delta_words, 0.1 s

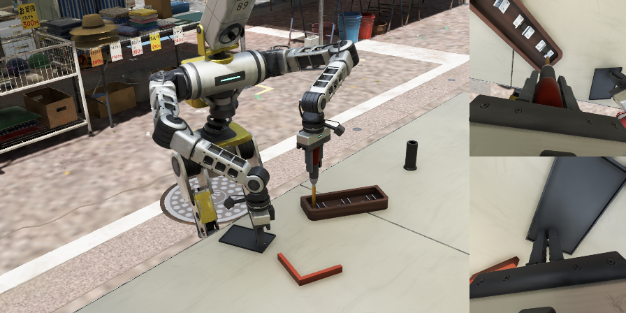R 18 914 1304, 0 100 0, -14 0 99, 7. L 201 757 1470, 1 100 -1, -71 0 -70, 34. Base. Camera 930, -3 43 90, 100 6 0

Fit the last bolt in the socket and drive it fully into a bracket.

R right 0 close 3 L up 1 close 10 B500500500
